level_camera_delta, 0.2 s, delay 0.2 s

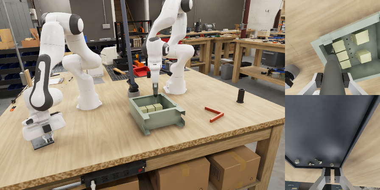R -521 560 836, 24 94 -25, 72 0 69, 7. L 63 390 1162, 0 100 0, -6 0 -100, 37. Camera 582, -2 37 93, 100 5 0

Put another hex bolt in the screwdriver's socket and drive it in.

R500502500500500500501 L503501499500500500490
